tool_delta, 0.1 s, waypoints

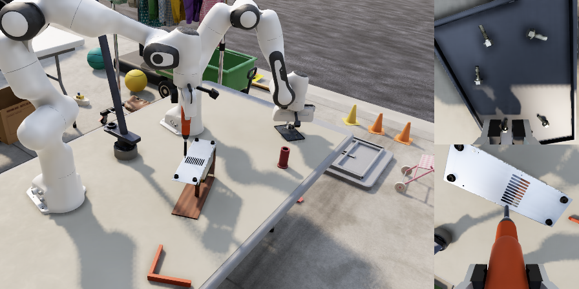R -65 654 1243, 1 100 0, 20 0 -98, 35. L 430 987 1788, 0 100 0, -100 0 -6, 9. Camera 1012, 3 53 85, 100 -6 0

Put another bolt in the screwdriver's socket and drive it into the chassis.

R500500500500500500465 L500499501500500500501
